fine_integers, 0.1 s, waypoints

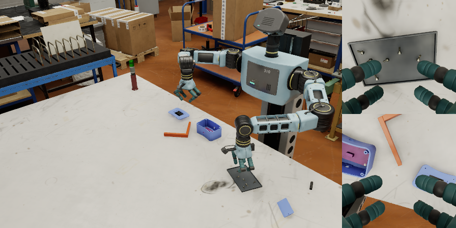R 431 -233 165, 0 1 -100, 34 -94 -1, 35, tips 19 -26 110, 19 26 110, -19 26 110, -19 -25 110. L 532 239 54, -2 2 -100, -50 -87 -1, 39, tips 19 28 112, 19 -28 112, -19 -28 112, -19 27 112. Base. Camera 1341 861 929, -51 -70 -51, -79 61 -6
43140,-23304,16531,-30883,-5409,-27,3525,1850,-2565,11006,1857,2579,11009,-1857,2576,11006,-1857,-2544,10972,53193,23866,5390,-30197,8115,436,3946,1859,2798,11221,1857,-2768,11213,-1857,-2755,11191,-1857,2743,11171,0,0,0

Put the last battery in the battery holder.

43132,-23296,16477,-30877,-5409,-27,3531,1850,-2603,11055,1857,2579,11005,-1857,2580,10932,-1857,-2569,10982,53209,23905,7303,-30197,8117,439,3934,1859,2817,11198,1857,-2798,11223,-1857,-2785,11201,-1857,2775,11182,18,69,1
